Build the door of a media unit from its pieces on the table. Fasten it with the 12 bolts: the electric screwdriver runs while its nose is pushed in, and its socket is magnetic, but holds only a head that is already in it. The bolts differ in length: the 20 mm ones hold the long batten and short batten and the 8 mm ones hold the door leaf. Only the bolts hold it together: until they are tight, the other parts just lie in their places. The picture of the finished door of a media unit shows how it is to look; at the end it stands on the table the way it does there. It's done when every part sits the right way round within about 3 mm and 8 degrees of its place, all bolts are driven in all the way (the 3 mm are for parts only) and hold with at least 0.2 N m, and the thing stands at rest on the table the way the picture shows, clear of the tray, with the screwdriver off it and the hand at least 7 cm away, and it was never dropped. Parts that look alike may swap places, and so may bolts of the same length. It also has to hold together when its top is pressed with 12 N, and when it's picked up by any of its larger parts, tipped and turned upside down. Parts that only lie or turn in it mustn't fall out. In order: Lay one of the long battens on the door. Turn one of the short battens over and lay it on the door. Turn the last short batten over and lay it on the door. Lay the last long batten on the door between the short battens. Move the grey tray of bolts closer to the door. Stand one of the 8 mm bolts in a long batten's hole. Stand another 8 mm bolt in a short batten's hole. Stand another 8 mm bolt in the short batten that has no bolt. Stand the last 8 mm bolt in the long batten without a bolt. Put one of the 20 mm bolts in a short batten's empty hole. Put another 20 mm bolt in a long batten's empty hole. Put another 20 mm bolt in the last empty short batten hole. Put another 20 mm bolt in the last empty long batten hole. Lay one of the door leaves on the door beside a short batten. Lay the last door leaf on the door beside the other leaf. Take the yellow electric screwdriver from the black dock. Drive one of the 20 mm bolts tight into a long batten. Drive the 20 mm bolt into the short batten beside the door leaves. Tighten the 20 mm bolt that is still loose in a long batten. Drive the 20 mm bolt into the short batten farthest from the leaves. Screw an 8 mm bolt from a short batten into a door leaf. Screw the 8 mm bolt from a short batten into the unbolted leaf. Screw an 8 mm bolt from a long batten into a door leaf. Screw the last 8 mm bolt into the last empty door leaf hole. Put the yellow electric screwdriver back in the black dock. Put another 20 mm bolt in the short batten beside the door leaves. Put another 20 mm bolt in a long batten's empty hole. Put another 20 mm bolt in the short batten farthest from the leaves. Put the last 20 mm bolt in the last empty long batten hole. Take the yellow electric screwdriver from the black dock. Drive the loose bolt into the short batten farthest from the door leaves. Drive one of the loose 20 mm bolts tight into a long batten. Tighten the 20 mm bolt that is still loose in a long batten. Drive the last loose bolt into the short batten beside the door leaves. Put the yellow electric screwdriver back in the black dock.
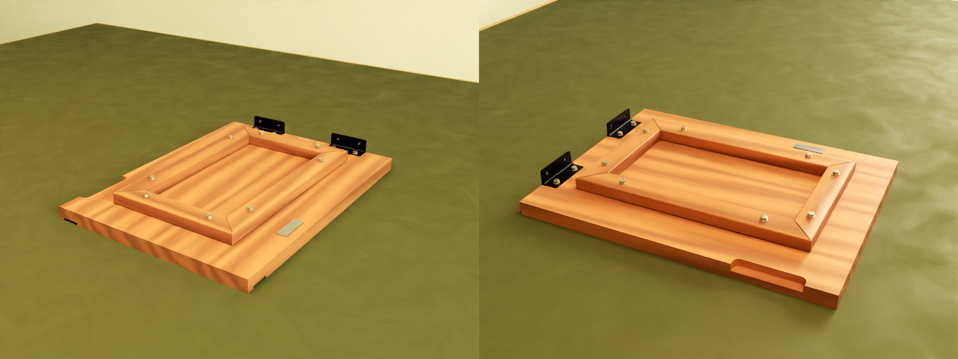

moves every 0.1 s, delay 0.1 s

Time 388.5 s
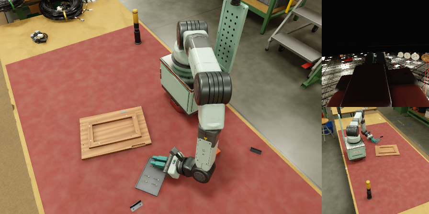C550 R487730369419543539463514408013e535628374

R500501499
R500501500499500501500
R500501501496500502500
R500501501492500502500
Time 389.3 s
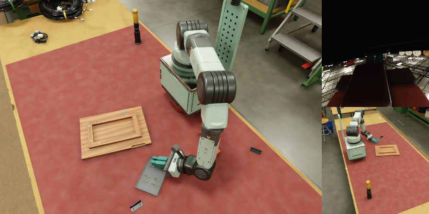C550 R487731370417544534462500407008e538627375

hold
R500501500500500500492
hold
hold
hold
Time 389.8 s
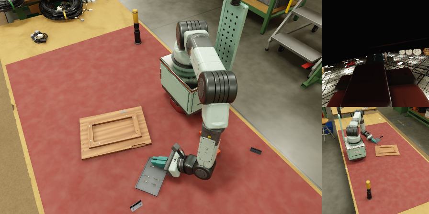C550 R487731370417544534462500407006e538627375

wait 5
Re506500501
hold
hold
hold
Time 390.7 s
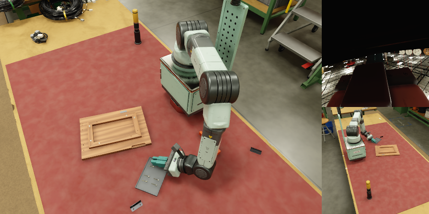C550 R487731370417544534462500407006e540627375

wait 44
R500494500
R501483501
R499474502499501499500
R495472505499501497500
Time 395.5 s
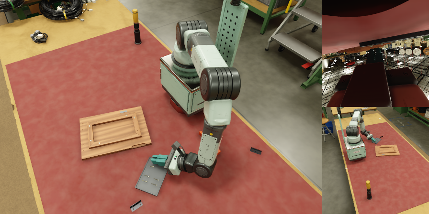C550 R487725370417545534462500407006e539621376

R487476510498503493500
R479480516495505489500
R472486521493506485500
R468490525491507483500
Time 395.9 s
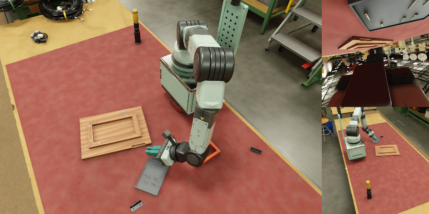C550 R481717375424555535458500409006e533609379

R466492528490508481500
R465493530489508481500
R464494529489508481500
R462494529488509481500
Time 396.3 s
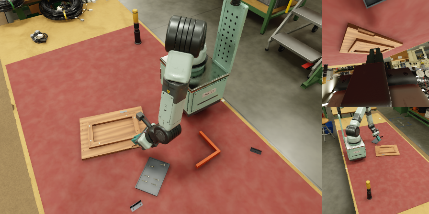C550 R464713388449580531447500415006e507589392

R463497528487508482500
R465500527487508482500
R464502526486508482500
R463503526486508483500e438496561
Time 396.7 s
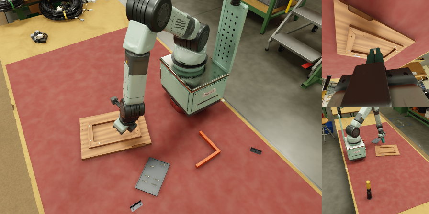C550 R449713399476595519437500422006e482581412

R462504527485508483500e443503565
R463506527485508484500e446510569
R463508528484508484500
R465511526483508484500e451529585
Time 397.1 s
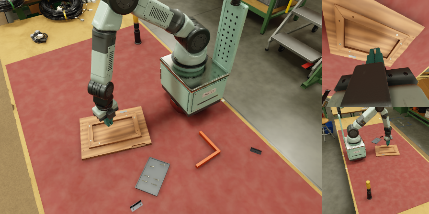C550 R434715410500600500429500430006e459585441

R467510523484508486500
R468508522485508487500
R475508517488506491500
R485511510492503495500
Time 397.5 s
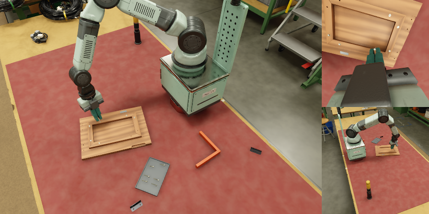C550 R421719419517596479421500438006e446599469

R495510502
hold
hold
R500500500
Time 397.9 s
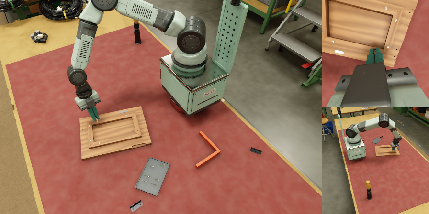C550 R419721420518595476421499438006e445602472

hold
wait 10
R499500502
R497502504
R496503505
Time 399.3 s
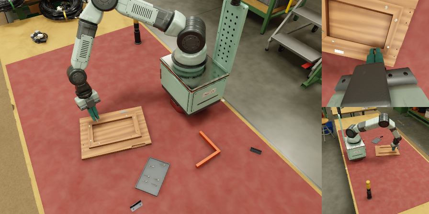C550 R419722420518595476421499438006e444603472

R496504506
R497504506
hold
hold
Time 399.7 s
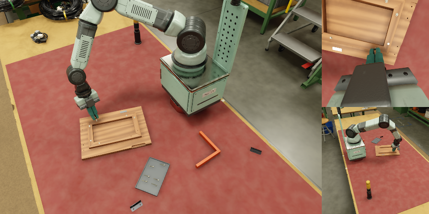C550 R418723423518595476421499438006e444604473

hold
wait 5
R499500500500500499500
R499501500
R499501500500500499500
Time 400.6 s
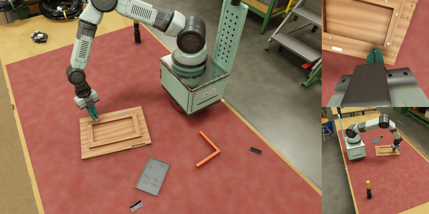C550 R418723422519595476421500438006e444605474

R500501500
R500502500
hold
R500502500
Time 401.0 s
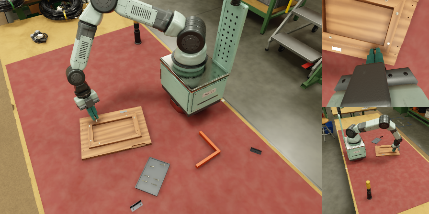C550 R418724423519595476421500438006e443605474

hold
R500502500
R500502500
R500502500
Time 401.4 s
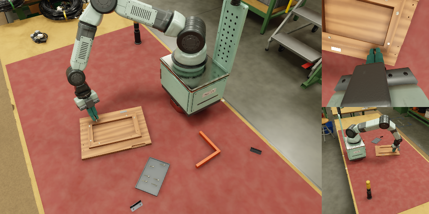C550 R418725422519595476421500438006e443606473

R500502500
hold
R500502500
hold
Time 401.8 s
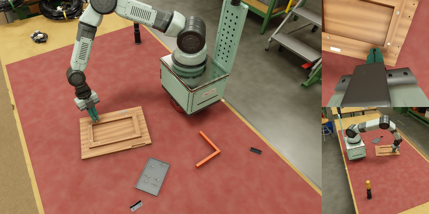C550 R418725422519595476421500438006e443606473

R500502500
R500502500
R500502500
hold
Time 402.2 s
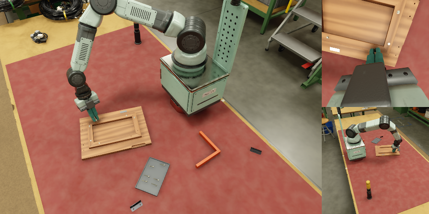C550 R418726422519595476421500438006e443607473

R500501500
R500501500
R500501500
R500501500
R500501500
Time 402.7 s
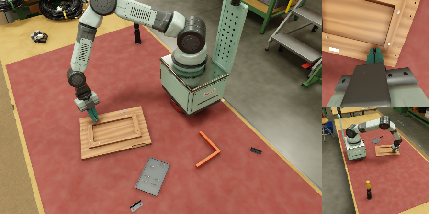C550 R418727422519595476421500438006e443607473

hold
R500501500
hold
hold
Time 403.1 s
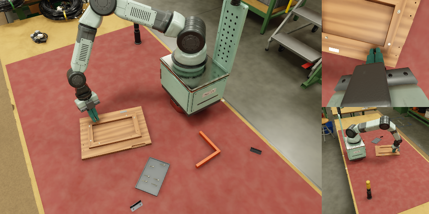C550 R418727422519595476421500438006e443608473

R500501500
hold
R500501500
R500502500
hold
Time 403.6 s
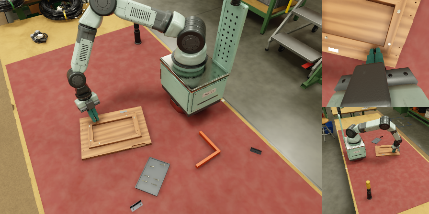C550 R418727422519595476421500438006e442608473

hold
hold
hold
hold
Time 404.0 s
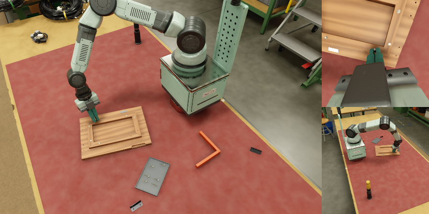C550 R418727422519595476421500438006e442608473

Re499505507
hold
hold
hold
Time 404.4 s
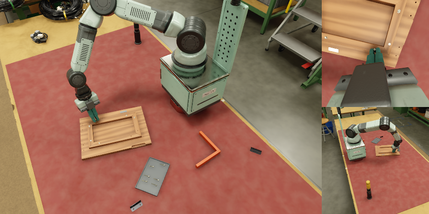C550 R418727422519595476421500438006e442609475

hold
hold
hold
hold
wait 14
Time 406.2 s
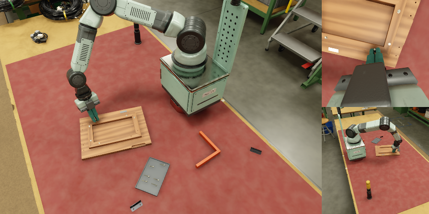C550 R418727422519595476421500438006e442609475

hold
hold
hold
hold
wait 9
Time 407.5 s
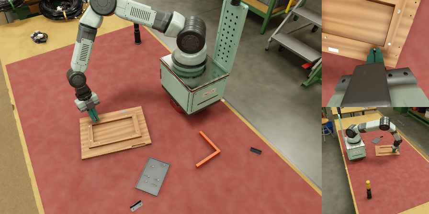C550 R418727422519595476421500438006e442609475

hold
hold
hold
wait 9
R500502500500500500514
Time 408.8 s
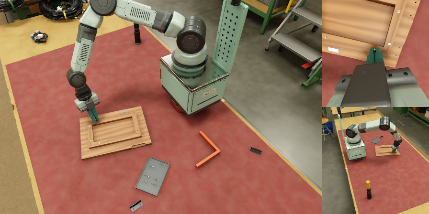C550 R418727422519595476421500438006e442609475

R500502500500500500508
R500502500
hold
hold
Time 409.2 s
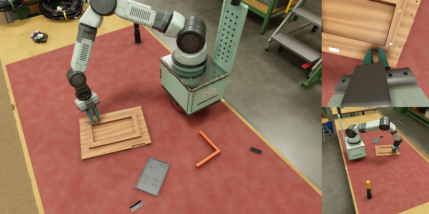C550 R417727423519595476421500438014e442609475

hold
R501500499
R504495497502500501500
R509489494504498502500
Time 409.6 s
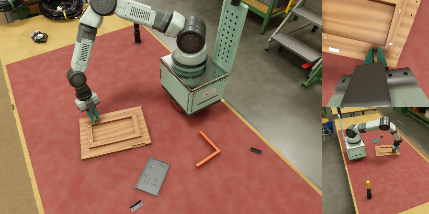C550 R418727422519595476421500438014e442609475

R521487488508495506500
R533490481512493510500
R539490474514491513500
R539490471514491513500
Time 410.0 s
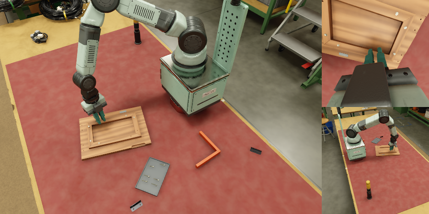C550 R428723416509599490426500433014e447598461

R539490472514491514500e547472415
R540490472514491514500e554479420
R541490471513490515500e560486427
R540491470513491516500e563493434
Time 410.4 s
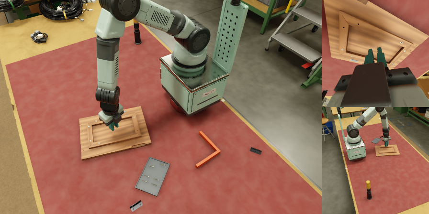C550 R444718404489599509436500423014e466585426

R540494468513491516500
R539496467512491517500
R538497468511491517500
R540498468511490517500
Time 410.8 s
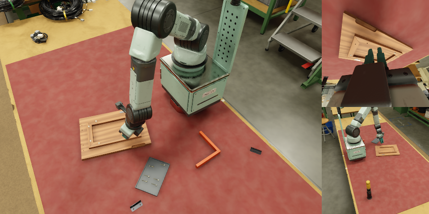C550 R463716390462589523448500415014e499586397

R540501469510490518500
R540504468509490518500
R539505468509491518500
R537504469508491518500
